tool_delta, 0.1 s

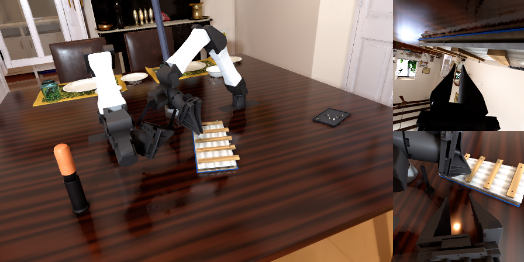R -133 444 873, 64 50 58, 66 2 -75, 45. L -25 485 927, 64 48 -60, 67 4 74, 14. Camera 542, -3 46 89, 100 7 0

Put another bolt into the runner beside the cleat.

R500500500 L479512504495507505500
